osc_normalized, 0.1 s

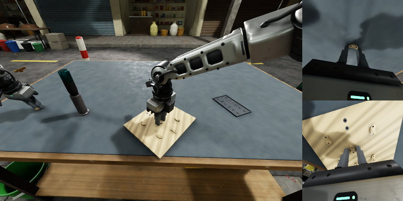R 457 -18 20, 0 0 -100, 76 -66 0, 24. L 526 575 14, 26 -3 -97, 12 99 0, 25. Base. Camera 127 4 373, 80 4 -61, 5 -100 0

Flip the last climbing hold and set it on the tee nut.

[0.000, 0.000, 0.038, 0.000, 0.000, 0.000, 0.57, 0.000, 0.000, 0.031, 0.000, 0.000, 0.000, 0.97, 0.000, 0.000, 0.000]
